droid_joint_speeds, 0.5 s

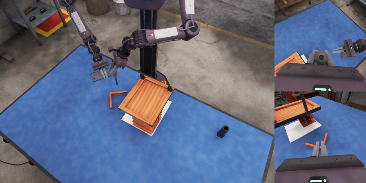R joints 49 60 -116 92 26 0 -116, 461 -204 157, 63 53 -56, 64 -77 -1, 5. L joints 57 18 -65 87 -59 -29 73, 536 -102 345, 30 -51 -81, -87 -50 0, 29. Torso joints 938. Base. Camera 1208 247 1186, -54 -16 -83, -23 97 -4

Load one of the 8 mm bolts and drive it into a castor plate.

[0.37, 0.15, -0.03, 0.08, -1.27, -0.30, 0.26, 0.93, -0.01, 0.40, 0.17, 0.57, -0.29, 0.08, 0.31, 1.00, 0.001, 0.000, 0.000, 0.000]
